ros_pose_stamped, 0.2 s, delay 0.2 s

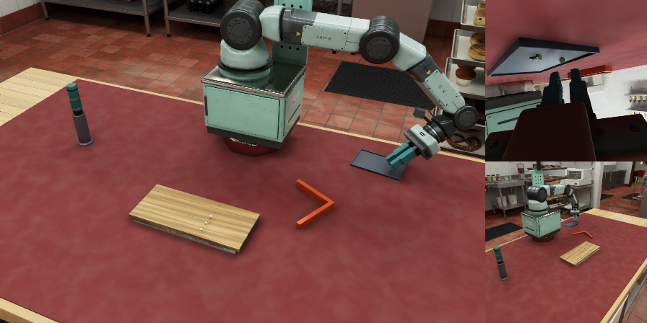R 6 439 38, 51 -65 -57, 79 62 0, 14. Camera 1157 458 811, -74 -32 -59, -39 92 -1
pose: {position: {x: 0.0058, y: 0.4387, z: 0.0381}, orientation: {x: 0.387, y: 0.796, z: -0.203, w: 0.418}}
gripper: {position: 0.0140}

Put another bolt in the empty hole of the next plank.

pose: {position: {x: 0.0050, y: 0.4375, z: 0.0278}, orientation: {x: 0.383, y: 0.798, z: -0.202, w: 0.419}}
